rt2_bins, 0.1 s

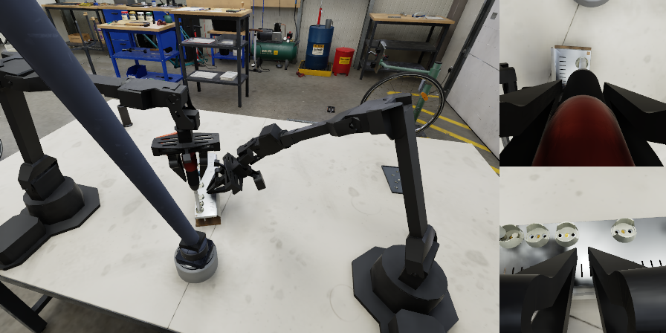R 208 44 52, -27 65 -71, 92 39 0, 9. L 127 49 171, -1 -3 -100, -38 92 -2, 34. Camera -310 -211 571, 77 20 -60, 26 -97 1

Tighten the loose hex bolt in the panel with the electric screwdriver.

0 128 128 128 128 128 128 219 128 128 127 128 128 128 164
